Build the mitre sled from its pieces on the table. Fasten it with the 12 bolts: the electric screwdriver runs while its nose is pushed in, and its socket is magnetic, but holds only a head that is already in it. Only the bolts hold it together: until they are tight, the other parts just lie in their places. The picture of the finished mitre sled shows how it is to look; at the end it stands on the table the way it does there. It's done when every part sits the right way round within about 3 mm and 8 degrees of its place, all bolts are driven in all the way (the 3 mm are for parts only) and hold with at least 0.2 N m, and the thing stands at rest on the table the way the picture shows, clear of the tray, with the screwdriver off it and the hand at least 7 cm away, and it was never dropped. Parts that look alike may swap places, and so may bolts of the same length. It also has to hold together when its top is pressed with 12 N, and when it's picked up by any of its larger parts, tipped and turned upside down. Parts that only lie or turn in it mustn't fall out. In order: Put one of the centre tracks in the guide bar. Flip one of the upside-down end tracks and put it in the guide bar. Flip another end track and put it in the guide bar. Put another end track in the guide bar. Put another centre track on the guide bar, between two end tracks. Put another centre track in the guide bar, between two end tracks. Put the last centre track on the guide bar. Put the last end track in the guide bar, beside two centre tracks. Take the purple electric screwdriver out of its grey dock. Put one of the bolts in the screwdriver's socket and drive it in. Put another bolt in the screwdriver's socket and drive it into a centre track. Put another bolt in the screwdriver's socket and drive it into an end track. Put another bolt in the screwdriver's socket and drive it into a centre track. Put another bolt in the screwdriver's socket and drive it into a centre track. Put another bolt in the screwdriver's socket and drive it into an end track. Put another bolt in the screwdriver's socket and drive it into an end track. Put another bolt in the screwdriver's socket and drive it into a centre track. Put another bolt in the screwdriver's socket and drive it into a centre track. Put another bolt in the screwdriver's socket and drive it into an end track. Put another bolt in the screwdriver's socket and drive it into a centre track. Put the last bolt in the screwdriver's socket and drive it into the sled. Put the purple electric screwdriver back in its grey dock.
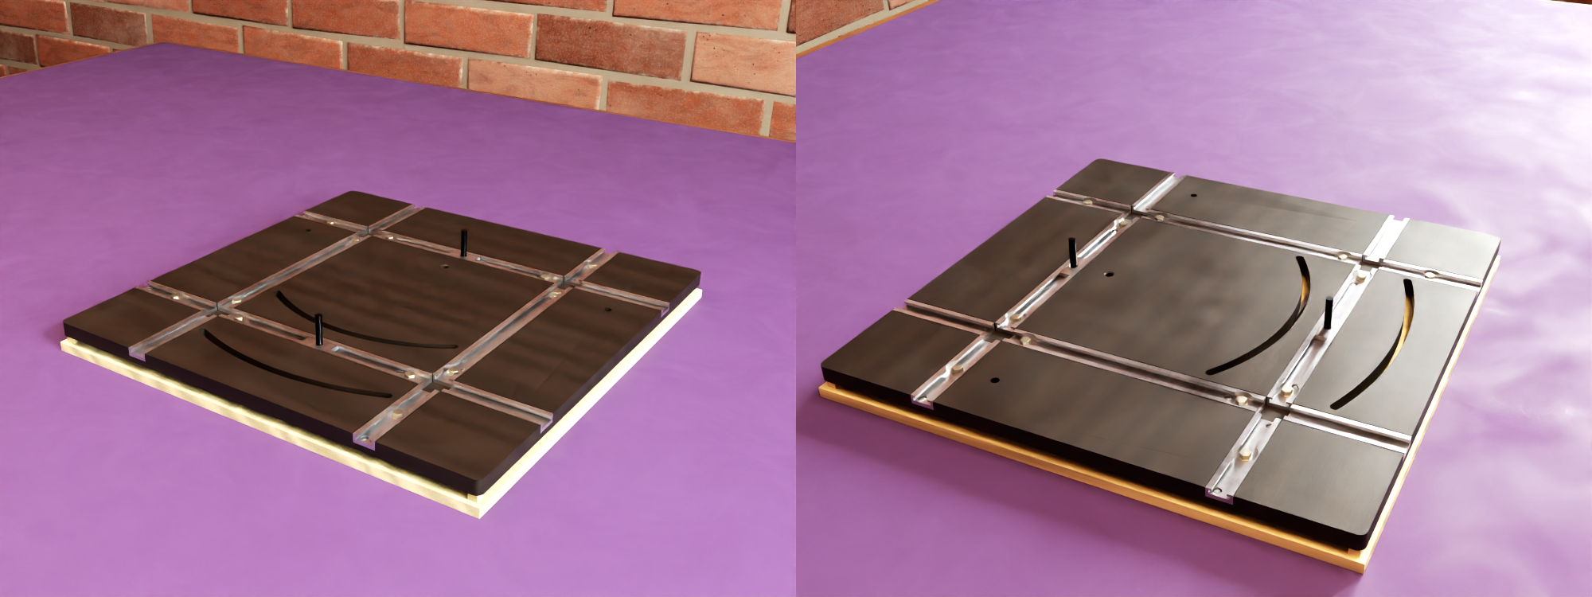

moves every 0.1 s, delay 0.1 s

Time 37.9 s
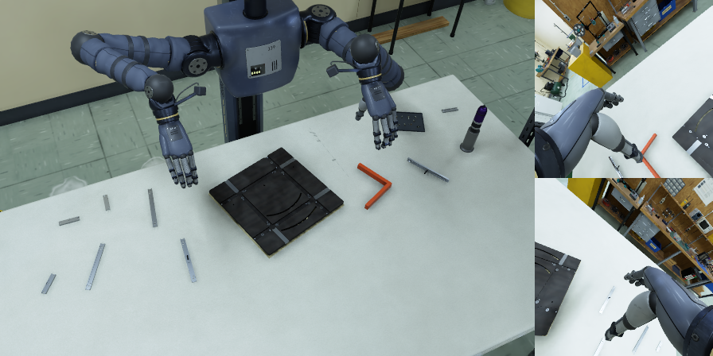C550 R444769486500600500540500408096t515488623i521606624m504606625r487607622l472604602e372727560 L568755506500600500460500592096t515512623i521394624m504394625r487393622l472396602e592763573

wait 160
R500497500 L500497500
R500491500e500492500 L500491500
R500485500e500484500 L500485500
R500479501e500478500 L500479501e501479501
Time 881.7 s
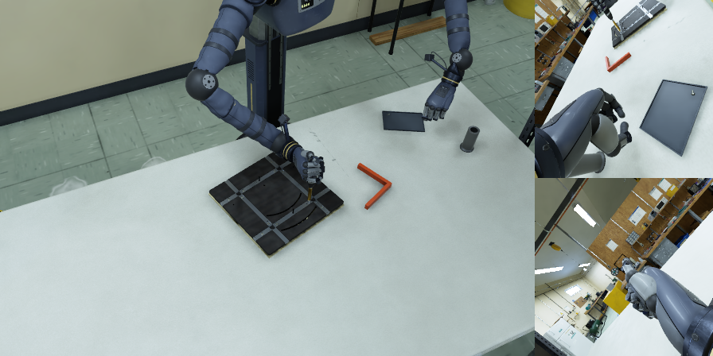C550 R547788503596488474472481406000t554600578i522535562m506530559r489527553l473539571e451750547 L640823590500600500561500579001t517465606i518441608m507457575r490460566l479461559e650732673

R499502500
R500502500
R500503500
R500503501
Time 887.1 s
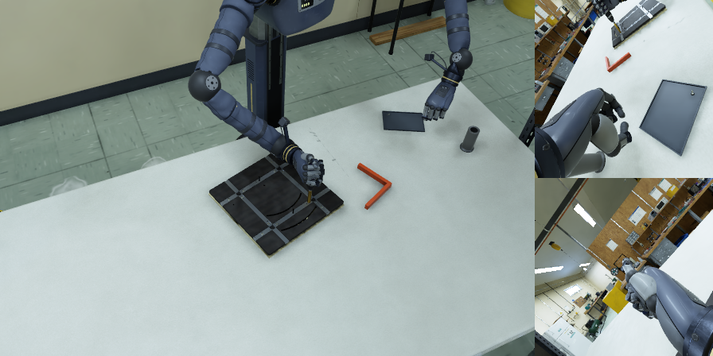C550 R547791503596488474472480406000t554600578i522535562m506530559r489527553l473539571e453751547 L640823590500600500561501579001t517465606i518441608m507457575r490460566l479461559e650732673

R500505501
hold
hold
R500504500
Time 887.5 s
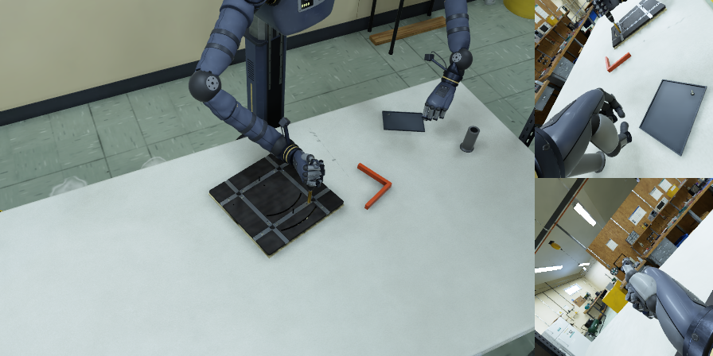C550 R547791503596489474472480406000t554600578i522535562m506530559r489527553l473539571e454751547 L640823590500600500561501579001t517465606i518441608m507457575r490460566l479461559e650732673

hold
R500504500
hold
hold
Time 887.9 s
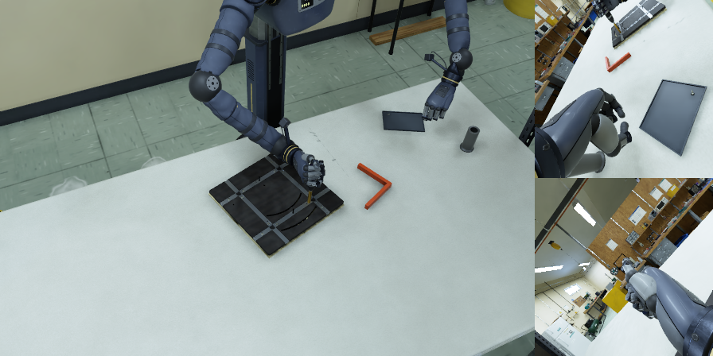C550 R547792503596489474472480406000t554600578i522535562m506530559r489527553l473539571e454751547 L640823590500600500561501579001t517465606i518441608m507457575r490460566l479461559e650732673

R500505500
hold
hold
hold
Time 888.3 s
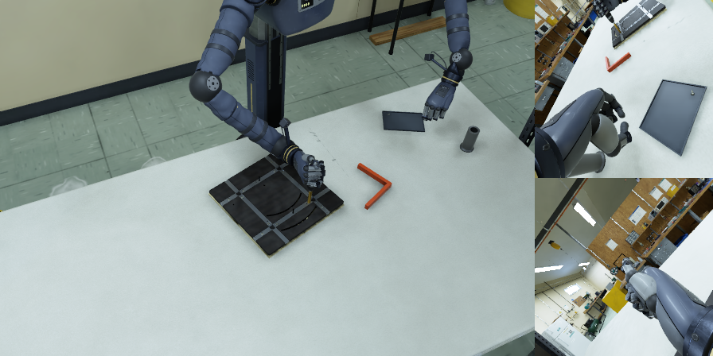C550 R547792503596489474472480406000t554600578i522535562m506530559r489527553l473539571e454751547 L640823590500600500561501579001t517465606i518441608m507457575r490460566l479461559e650732673

hold
R500505501
hold
hold
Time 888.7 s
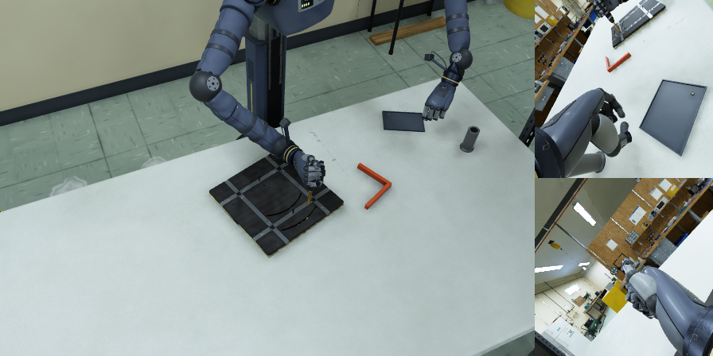C550 R548792503596489474472480406000t554600578i522535562m506530559r489527553l473539571e454751547 L640823590500600500561501579001t517465606i518441608m507457575r490460566l479461559e650732673

hold
hold
hold
hold
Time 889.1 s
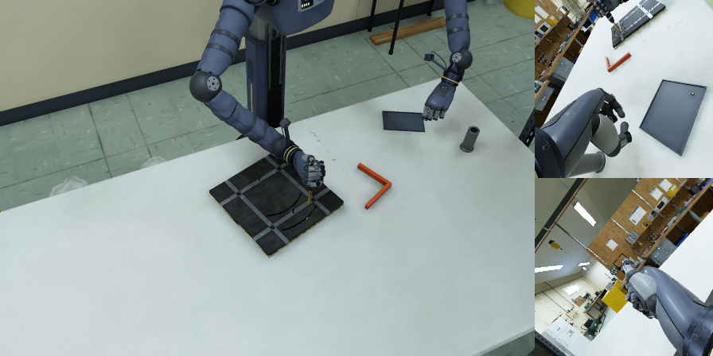C550 R548792503596489474472480406000t554600578i522535562m506530559r489527553l473539571e454751547 L640823590500600500561501579001t517465606i518441608m507457575r490460566l479461559e650732673

hold
hold
hold
hold
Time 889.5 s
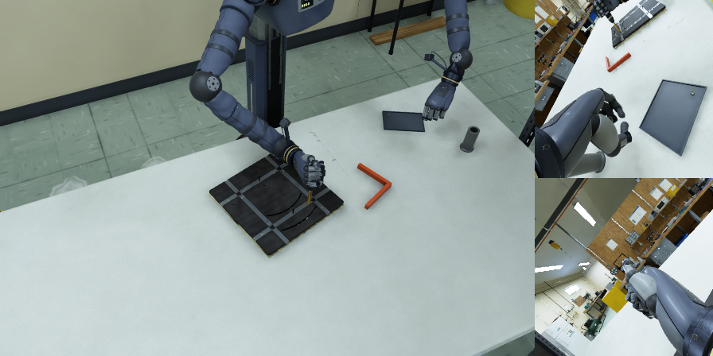C550 R548792503596489474472480406000t554600578i522535562m506530559r489527553l473539571e454752547 L640823590500600500561501579001t517465606i518441608m507457575r490460566l479461559e650732673

hold
hold
hold
hold
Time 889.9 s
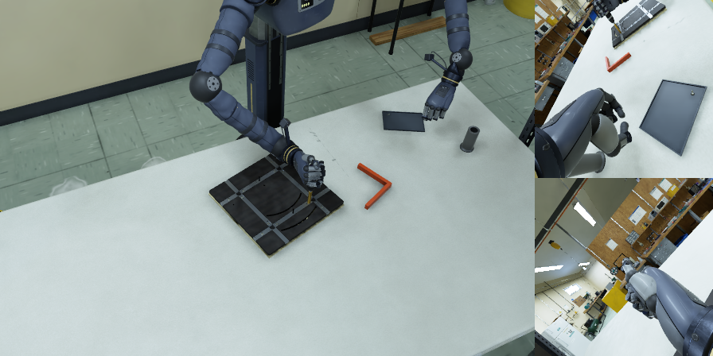C550 R548792503596489474472480406000t554600578i522535562m506530559r489527553l473539571e454752547 L640823590500600500561501579001t517465606i518441608m507457575r490460566l479461559e650732673

hold
hold
R499504501
hold
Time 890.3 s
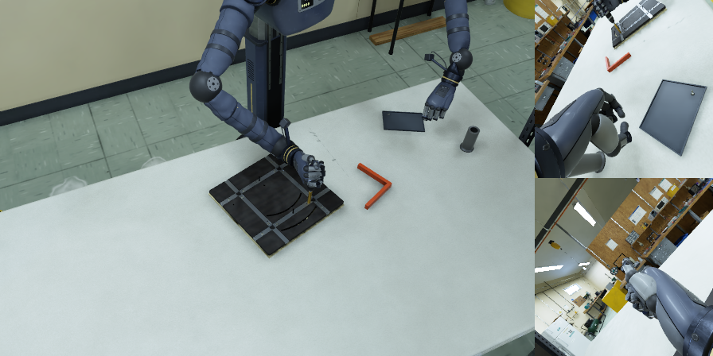C550 R548792503596489474472480406000t554600578i522535562m506530559r489527553l473539571e454752547 L640823590500600500561501579001t517465606i518441608m507457575r490460566l479461559e650732673

R499505501
hold
hold
R500505501
